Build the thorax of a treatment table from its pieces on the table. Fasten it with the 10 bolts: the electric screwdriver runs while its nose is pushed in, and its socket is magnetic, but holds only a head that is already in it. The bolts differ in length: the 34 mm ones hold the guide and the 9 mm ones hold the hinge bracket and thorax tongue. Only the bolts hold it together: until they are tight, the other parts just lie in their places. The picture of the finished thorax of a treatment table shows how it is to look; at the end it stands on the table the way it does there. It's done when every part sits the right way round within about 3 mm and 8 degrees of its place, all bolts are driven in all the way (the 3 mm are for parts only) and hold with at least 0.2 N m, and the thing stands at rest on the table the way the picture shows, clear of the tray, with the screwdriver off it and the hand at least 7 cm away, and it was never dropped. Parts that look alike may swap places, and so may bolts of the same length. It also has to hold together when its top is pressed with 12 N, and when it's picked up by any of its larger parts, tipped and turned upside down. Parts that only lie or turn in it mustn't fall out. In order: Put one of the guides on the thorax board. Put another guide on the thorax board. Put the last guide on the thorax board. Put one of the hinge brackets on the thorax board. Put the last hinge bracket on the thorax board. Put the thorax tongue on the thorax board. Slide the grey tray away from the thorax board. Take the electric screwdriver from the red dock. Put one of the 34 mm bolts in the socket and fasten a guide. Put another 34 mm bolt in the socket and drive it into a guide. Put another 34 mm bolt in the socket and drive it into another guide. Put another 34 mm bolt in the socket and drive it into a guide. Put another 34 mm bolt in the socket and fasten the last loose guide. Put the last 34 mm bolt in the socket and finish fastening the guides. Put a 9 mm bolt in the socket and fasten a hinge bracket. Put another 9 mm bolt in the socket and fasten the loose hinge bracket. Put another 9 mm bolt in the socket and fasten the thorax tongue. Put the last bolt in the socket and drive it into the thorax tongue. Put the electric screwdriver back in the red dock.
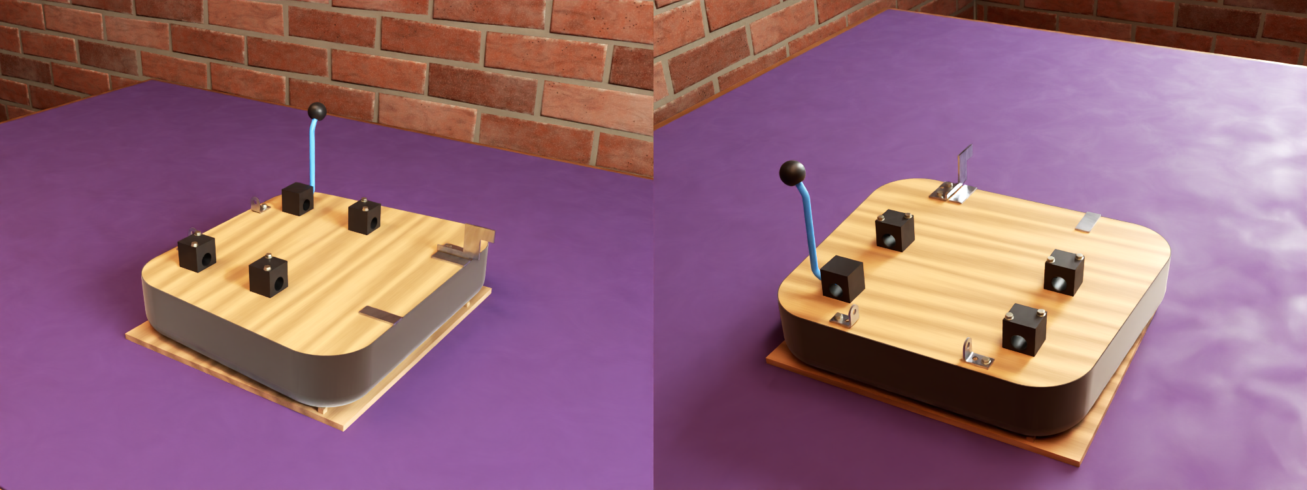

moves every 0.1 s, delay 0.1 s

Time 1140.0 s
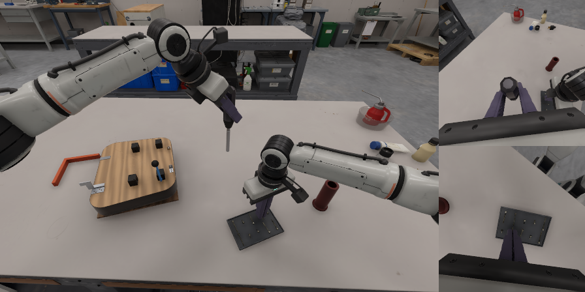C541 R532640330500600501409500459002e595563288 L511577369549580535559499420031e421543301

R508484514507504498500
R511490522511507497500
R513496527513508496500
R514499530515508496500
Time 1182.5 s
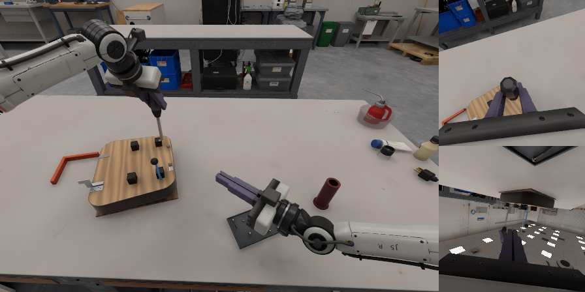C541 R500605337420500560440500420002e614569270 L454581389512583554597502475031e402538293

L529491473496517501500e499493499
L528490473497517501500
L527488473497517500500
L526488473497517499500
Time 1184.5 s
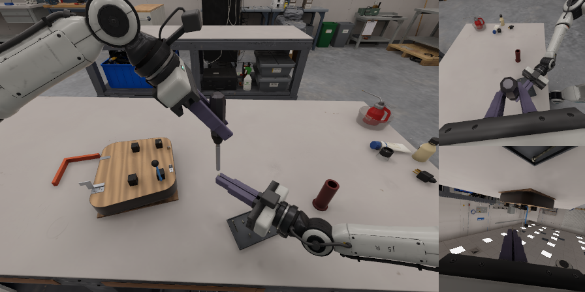C541 R500607337420500560440500420002e614570271 L505568338559579513523499403031e404542294

hold
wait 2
R500500499500500500509
hold
R500500500
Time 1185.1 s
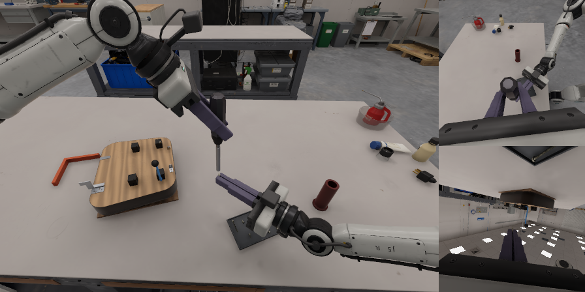C541 R500607337420500560440500420002e614570270 L505568338559580513523499403031e404542294

hold
hold
hold
R500499500500500500509
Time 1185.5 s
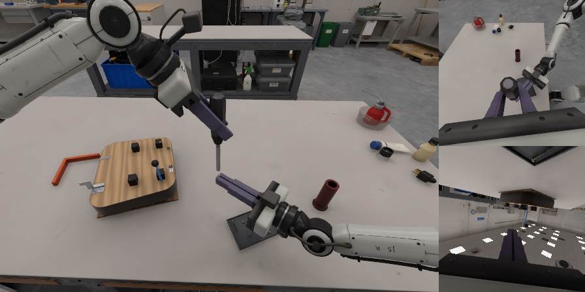C541 R500607337420500560440500420002e613570270 L505568338559580513523499403031e404542294

hold
R500500500
hold
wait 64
L501504500
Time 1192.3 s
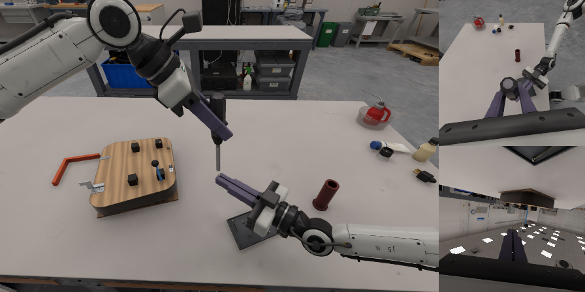C541 R499607337420500560440500420002e613570271 L505568338559580513523499403031e404542294

L501511501
L501513501
L500510501
L500506500
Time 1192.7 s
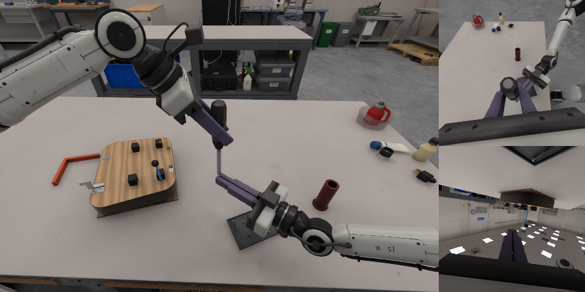C541 R500607337420501560440500420003e613570270 L505573338559580513523499403031e404544294

L499504500
hold
hold
hold
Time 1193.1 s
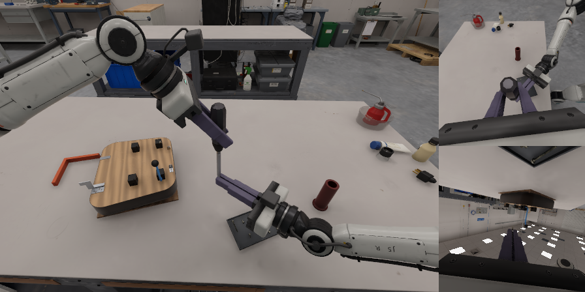C541 R500608337420501560440500420003e613570270 L505574338559579513523499403031e404545294

R500497500 L500500499
hold
L501501499
L502501500
L502502501
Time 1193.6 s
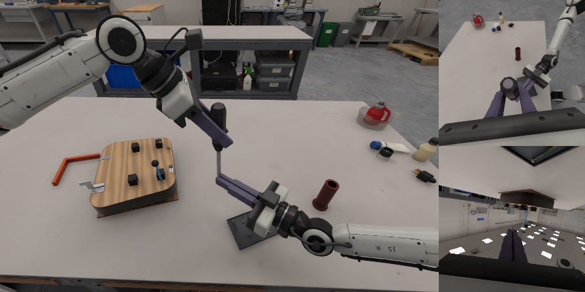C541 R500608337420501560440500420003e614570270 L505574338559580514524499403031e404545294

hold
L500501501
L500501501501496500500
L499502502501488500500
